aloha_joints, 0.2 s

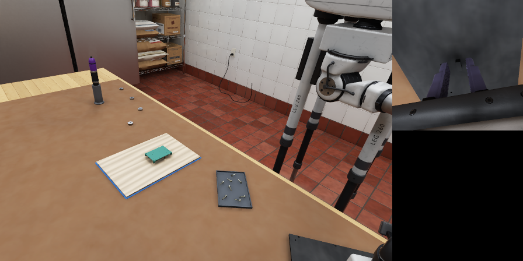R joints -73 94 96 83 85 85 -44, 738 309 38, 0 -1 -100, -56 83 0, 28. Torso joints 549. Base. Camera 1116 233 529, -59 -61 -52, -74 67 6
[-1.275, 1.645, 1.675, 1.442, 1.481, 1.481, -0.759, 0.26, 0.549, 0.000, 0.000, 0.000]

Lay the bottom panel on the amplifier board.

[-1.273, 1.642, 1.677, 1.437, 1.483, 1.478, -0.757, 0.26, 0.549, 0.000, 0.000, 0.000]
